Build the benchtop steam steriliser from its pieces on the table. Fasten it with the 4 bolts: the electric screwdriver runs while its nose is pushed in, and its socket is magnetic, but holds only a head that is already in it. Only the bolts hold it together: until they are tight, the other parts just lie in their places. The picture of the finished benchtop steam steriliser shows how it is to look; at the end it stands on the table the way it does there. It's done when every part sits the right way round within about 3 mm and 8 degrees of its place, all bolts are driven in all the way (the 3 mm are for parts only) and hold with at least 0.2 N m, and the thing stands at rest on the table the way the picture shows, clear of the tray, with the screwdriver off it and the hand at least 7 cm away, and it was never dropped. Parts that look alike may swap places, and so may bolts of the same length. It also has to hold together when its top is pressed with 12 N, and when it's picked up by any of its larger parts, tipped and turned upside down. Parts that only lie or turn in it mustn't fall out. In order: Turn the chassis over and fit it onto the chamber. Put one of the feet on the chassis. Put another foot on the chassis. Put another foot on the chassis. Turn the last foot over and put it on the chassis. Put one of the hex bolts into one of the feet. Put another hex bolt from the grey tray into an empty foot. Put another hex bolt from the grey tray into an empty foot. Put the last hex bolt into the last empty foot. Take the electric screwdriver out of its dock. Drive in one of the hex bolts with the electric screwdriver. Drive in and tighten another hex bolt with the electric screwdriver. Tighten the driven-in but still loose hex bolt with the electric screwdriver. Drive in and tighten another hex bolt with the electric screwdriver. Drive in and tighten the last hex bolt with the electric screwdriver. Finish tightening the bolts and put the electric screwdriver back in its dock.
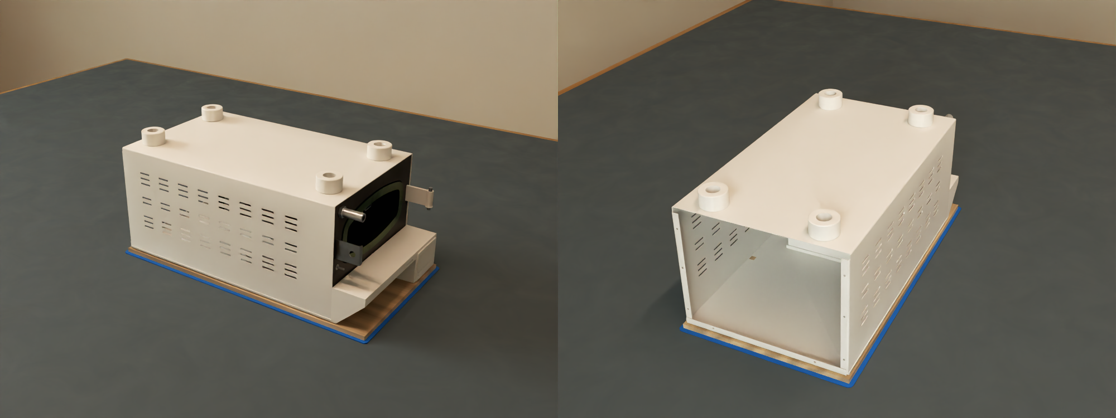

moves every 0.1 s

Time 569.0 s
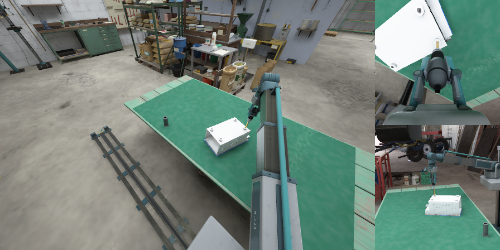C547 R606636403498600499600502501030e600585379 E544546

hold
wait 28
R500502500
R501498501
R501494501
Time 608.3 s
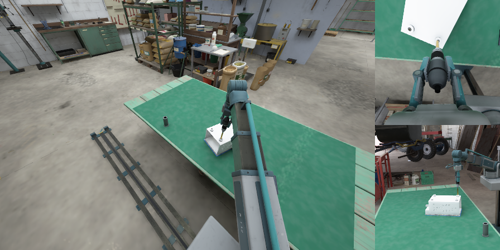C547 R557632376499600501581501441030e555583352 E544546

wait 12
R500500500
hold
R500501500
hold
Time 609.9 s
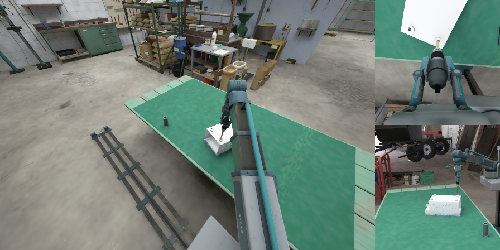C547 R557633376500600501581501441030e555583352 E544546

hold
R500500500
hold
R500501500
hold
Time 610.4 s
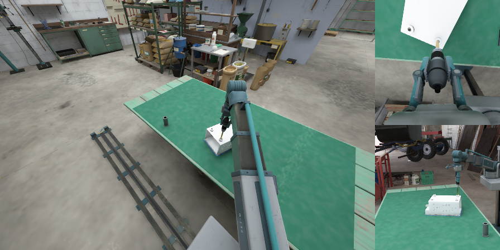C547 R557633377500600501581501441030e555583352 E544546

hold
hold
hold
hold
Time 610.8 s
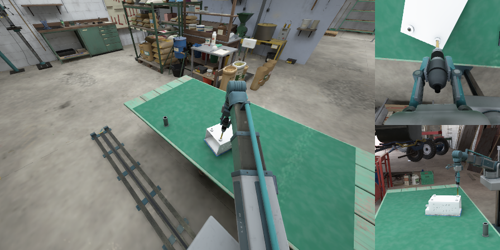C547 R557633377500600501581501441030e555584352 E544546

hold
hold
hold
hold
